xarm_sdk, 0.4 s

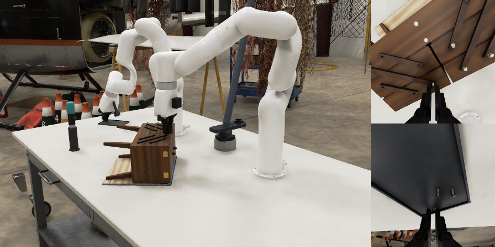R 233 -762 32, 11 -41 -91, 99 12 7, 8. L 366 89 188, 1 0 -100, -94 -35 0, 6. Camera 1191 1366 635, -56 -78 -27, -81 58 -2
right.set_servo_cartesian([233.0, -761.9, 32.3, 175.7, 24.8, 94.9])
right.set_gripper_position(76)
left.set_servo_cartesian([365.7, 88.5, 188.5, -179.8, -0.2, -69.8])
left.set_gripper_position(58)

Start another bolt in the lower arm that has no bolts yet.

right.set_servo_cartesian([233.0, -761.0, 31.3, 175.6, 24.7, 94.9])
right.set_gripper_position(0)
left.set_servo_cartesian([365.7, 88.5, 188.0, -179.8, -0.2, -69.8])
left.set_gripper_position(2)
